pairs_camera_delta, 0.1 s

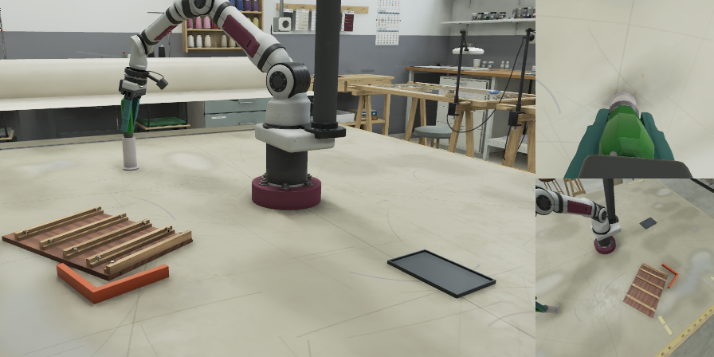R -415 -154 1519, -24 92 30, 23 -25 94, 32. Camera 379, 0 -97 -26

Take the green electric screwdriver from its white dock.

position x=+0 y=+0 z=+0 rotation rx=+0.0 ry=+0.0 rz=+0.1 grip=-32
